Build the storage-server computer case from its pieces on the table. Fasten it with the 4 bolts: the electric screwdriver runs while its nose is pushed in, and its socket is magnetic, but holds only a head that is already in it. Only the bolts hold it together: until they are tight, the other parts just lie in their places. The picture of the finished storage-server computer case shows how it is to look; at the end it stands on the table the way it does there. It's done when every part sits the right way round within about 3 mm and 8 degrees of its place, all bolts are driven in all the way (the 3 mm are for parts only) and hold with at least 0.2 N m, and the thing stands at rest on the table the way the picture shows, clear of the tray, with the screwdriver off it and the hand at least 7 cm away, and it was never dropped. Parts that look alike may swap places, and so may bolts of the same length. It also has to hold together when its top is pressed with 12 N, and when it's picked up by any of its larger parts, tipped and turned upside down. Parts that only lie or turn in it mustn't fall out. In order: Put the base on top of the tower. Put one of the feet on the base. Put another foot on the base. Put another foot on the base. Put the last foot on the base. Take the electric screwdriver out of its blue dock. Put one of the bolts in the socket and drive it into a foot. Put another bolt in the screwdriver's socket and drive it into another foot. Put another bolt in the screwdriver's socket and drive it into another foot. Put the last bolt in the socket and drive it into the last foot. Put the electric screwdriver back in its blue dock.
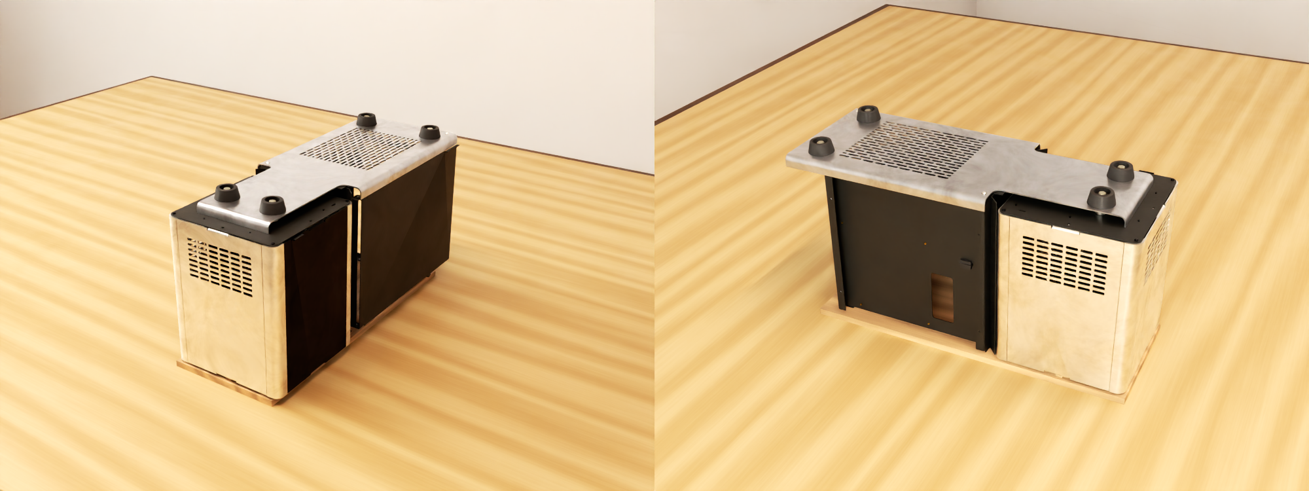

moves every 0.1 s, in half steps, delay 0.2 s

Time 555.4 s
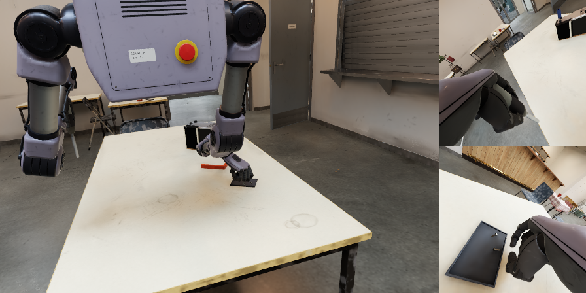C520 R515644529500600500589500455002t516534609i522558609m505544574r489540566l473537560e501571464 L352560509500600500529500404025t515479624i522438625m505440625r488457556l472460551e374566428

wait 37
Lm500521488
hold
hold
hold
hold
hold
hold
hold
hold
hold
hold
hold
R501504506503494501500
R507510517504482502500
R512520521504472502500
R509528520506468503500
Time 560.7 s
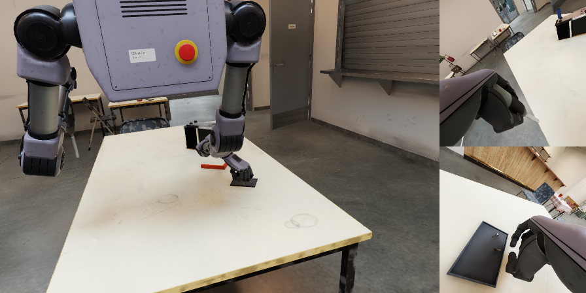C520 R515645530500600501590500457002t516534609i522558609m505544574r489540566l473537560e501571464 L352560509500600500529500404025t515479624i522438625m505440625r488457556l472460551e374566428

R505526513506474503500
R501514506503486501500
hold
hold
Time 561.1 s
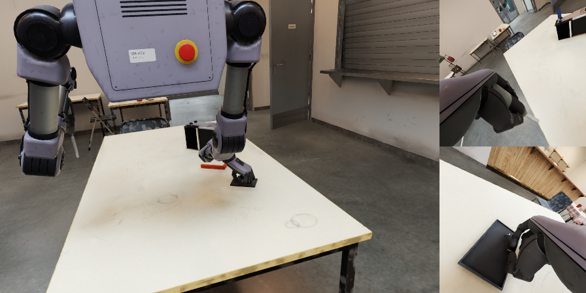C520 R517650533498600503597503476002t516534609i522558609m505544574r489540566l473537560e503572462 L352560509500600500529500404025t515479624i522438625m505440625r488457556l472460551e374566428

hold
hold
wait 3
R500502500
R500504500
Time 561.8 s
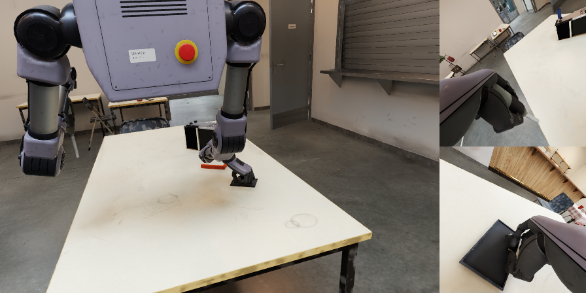C520 R517650533498600503597503477002t516534609i522558609m505544574r489540566l473537560e503572462 L352560509500600500529500404025t515479624i522438625m505440625r488457556l472460551e374566428

R501506502
R501506502
R500506500
R500506500
